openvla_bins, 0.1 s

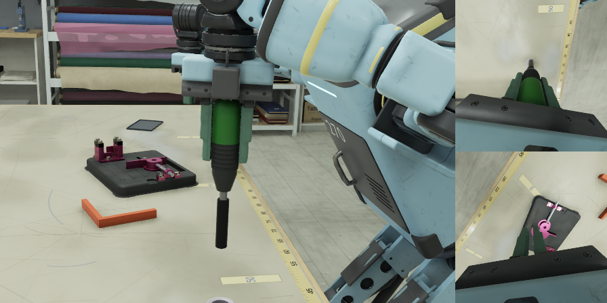R -100 -138 1432, -3 96 28, -39 25 -89, 11. L -3 0 711, -4 96 27, 99 7 -8, 36. Base. Camera 488, 4 -96 -28

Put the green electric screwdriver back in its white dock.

128 128 128 128 128 128 25 128 128 128 128 128 128 0 128 135 128
